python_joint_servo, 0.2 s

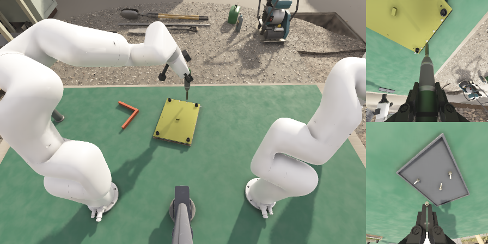R joints -28 30 -26 105 12 70 -9, 352 -689 71, -24 29 -93, -78 -63 0, 2. L joints 8 14 27 112 17 35 131, 543 -32 219, 16 -43 -89, 94 35 0, 29. Camera -90 -1 795, 55 -1 -84, -2 -100 0
right.servo_j([-0.489, 0.524, -0.454, 1.834, 0.216, 1.229, -0.159])
right.gripper.move(0.002)
left.servo_j([0.141, 0.241, 0.467, 1.947, 0.299, 0.613, 2.289])
left.gripper.move(0.029)

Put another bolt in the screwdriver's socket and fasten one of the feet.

right.servo_j([-0.493, 0.516, -0.451, 1.834, 0.215, 1.236, -0.179])
right.gripper.move(0.000)
left.servo_j([0.140, 0.231, 0.467, 1.944, 0.300, 0.624, 2.292])
left.gripper.move(0.000)
